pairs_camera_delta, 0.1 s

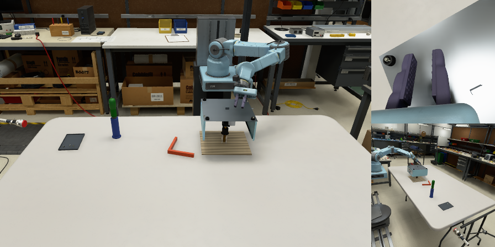R 238 -88 1314, -27 89 -38, -95 -17 27, 21. Base. Camera 811, 1 -87 -49

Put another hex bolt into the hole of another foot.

position x=-25 y=-3 z=+8 rotation rx=+7.3 ry=-6.8 rz=-6.2 grip=+4
